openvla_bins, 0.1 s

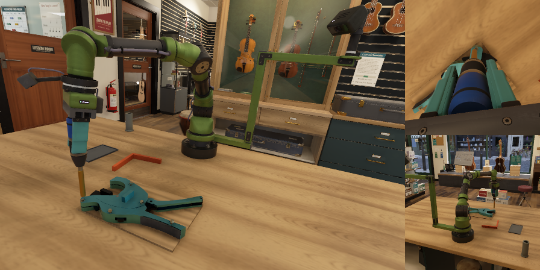R -292 21 480, -19 96 23, -64 -30 71, 37. Camera 388, 9 -94 -31

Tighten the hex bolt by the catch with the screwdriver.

139 127 123 130 112 124 3
